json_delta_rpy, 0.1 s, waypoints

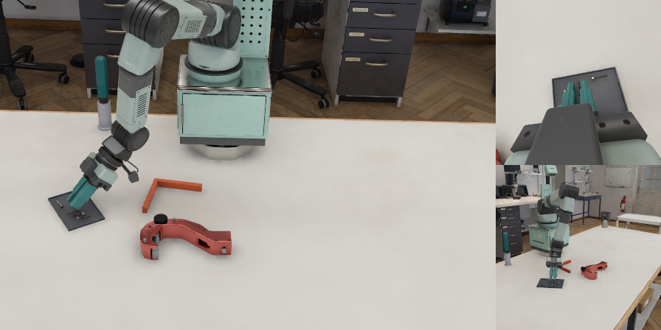R 350 -372 38, 36 -61 -71, -86 -50 0, 12. Camera 1730 -38 1091, -83 6 -56, 4 100 5

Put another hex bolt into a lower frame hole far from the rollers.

{"arm": {"position": {"x": -0.5, "y": -0.7, "z": -7.3}, "rotation": {"roll": -0.1, "pitch": -0.3, "yaw": 0.7}}}
